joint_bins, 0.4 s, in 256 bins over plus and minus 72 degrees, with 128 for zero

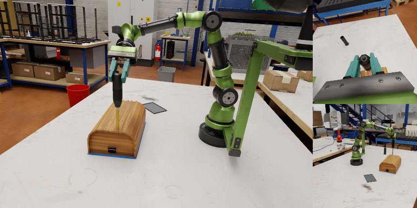R joints -14 16 -4 90 28 90 53, 397 251 312, -7 79 -62, 100 8 0, 31. Camera 163 890 493, 14 -92 -37, -98 -18 7

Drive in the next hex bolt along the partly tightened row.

128 128 128 128 128 128 128 0
